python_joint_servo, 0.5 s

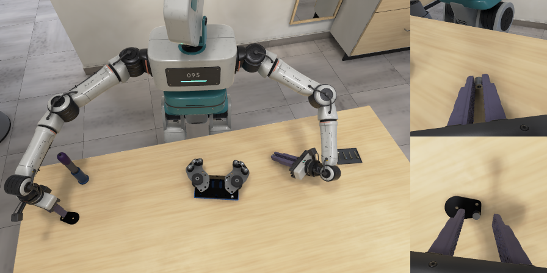R joints 82 53 -86 41 -91 84 -173, 538 -562 57, 1 0 -100, -34 -94 0, 50. L joints 65 61 -95 63 -49 104 41, 307 361 17, -60 -60 -53, -71 70 0, 14. Torso joints 310. Base. Camera 892 23 1114, -54 1 -84, 4 100 -1
right.servo_j([1.423, 0.927, -1.504, 0.710, -1.591, 1.464, -3.013])
right.gripper.move(0.050)
left.servo_j([1.132, 1.068, -1.662, 1.093, -0.848, 1.815, 0.709])
left.gripper.move(0.014)
torso.move(0.310)
base.move(0.000, 0.000, 0.000)

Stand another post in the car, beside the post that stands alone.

right.servo_j([1.423, 0.927, -1.504, 0.709, -1.591, 1.464, -3.014])
left.servo_j([1.187, 1.155, -1.619, 1.255, -0.850, 1.818, 0.709])
left.gripper.move(0.000)
